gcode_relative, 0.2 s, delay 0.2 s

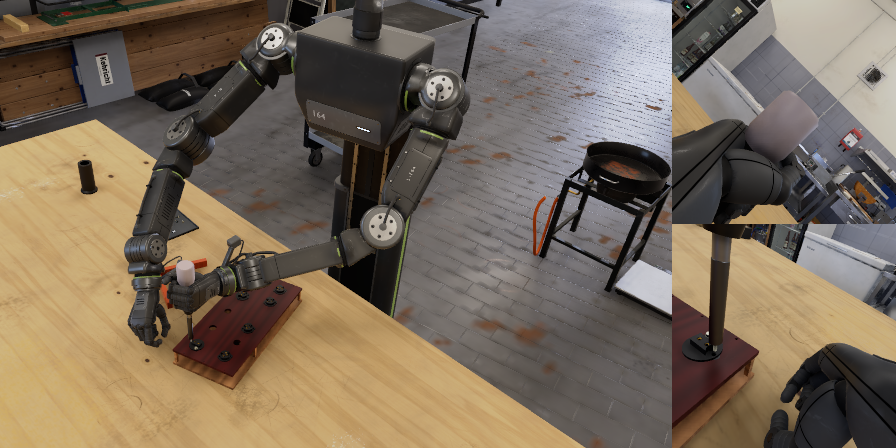R 599 -147 781, -10 36 -93, 97 26 0, 2, tips 14 29 90, 15 51 92, 5 36 62, -9 34 55, -18 33 50. L 613 -121 966, 50 -86 8, -86 -50 -11, 0, tips 30 -53 86, 17 -30 59, 5 -29 59, -8 -25 55, -18 -24 54. Base. Camera 1280 594 1787, -73 -37 -57, -50 86 8

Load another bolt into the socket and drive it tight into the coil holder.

T1 G91 G1 X0.0 Y0.0 Z0.0 A0.0 B0.0 C0.0 S2.5
T2 G91 G1 X-0.6 Y0.3 Z-1.2
T2 M100 (index) -0.2 -0.9 0.8
T2 M100 (ring) 1.4 -0.8 -0.2
